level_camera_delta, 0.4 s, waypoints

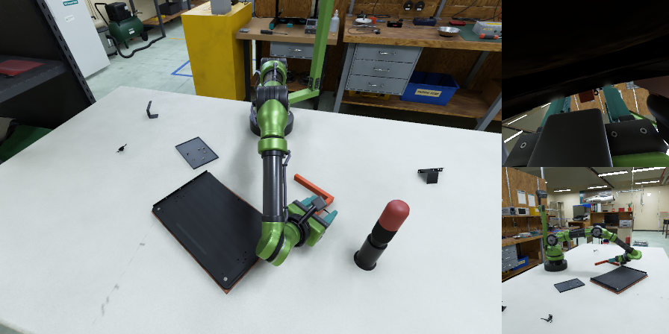R 171 514 380, 64 37 68, -70 -8 71, 53. Camera 542, -2 69 73, 100 2 0

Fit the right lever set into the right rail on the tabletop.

R500474500500500500494
